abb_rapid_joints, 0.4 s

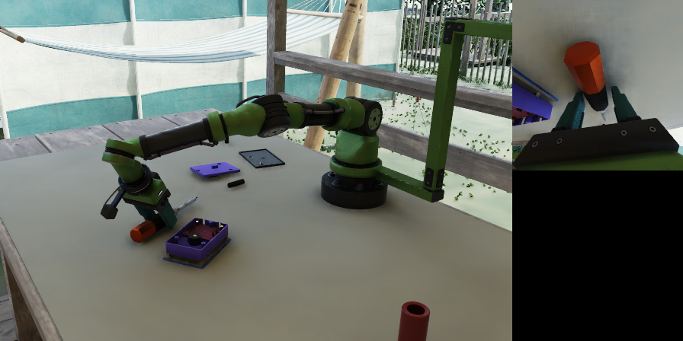R joints -12 77 -55 45 -8 117 90, 495 -111 21, -45 -23 -86, 47 -88 0, 50. Camera 923 906 548, -53 -77 -35, -83 56 1
MoveAbsJ [-12.3,77.3,-54.9,44.7,-7.8,117.5,90.2], vmax, fine, tool0;
g_MoveTo 50.2;

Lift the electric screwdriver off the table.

MoveAbsJ [-12.4,77.6,-54.8,44.8,-7.3,116.7,90.6], vmax, fine, tool0;
g_MoveTo 10.2;
